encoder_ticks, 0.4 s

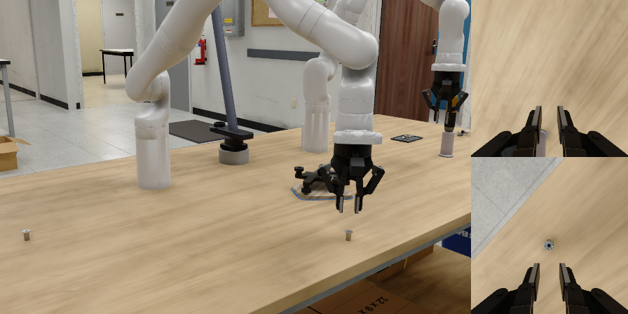R joints 1 53 -30 73 27 61 101, 618 -170 841, 0 0 -100, -70 -71 0, 26. L joints -17 24 0 104 0 53 78, 459 455 931, 0 0 -100, -87 -50 0, 20. Camera 1216 -934 1189, -76 59 -26, 61 79 0
2060,2651,1712,2883,2350,2736,3203,26,1851,2318,2052,3227,2045,2648,2936,20

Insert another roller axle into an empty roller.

2050,2677,1719,2861,2359,2729,3220,26,1850,2319,2052,3227,2045,2648,2936,20
